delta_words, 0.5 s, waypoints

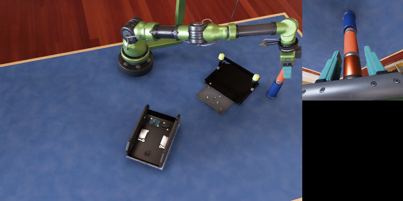R 555 911 787, 32 94 -10, 29 0 96, 51. Camera 1086, 0 82 57, 100 0 0

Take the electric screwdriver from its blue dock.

R up 1 close 42
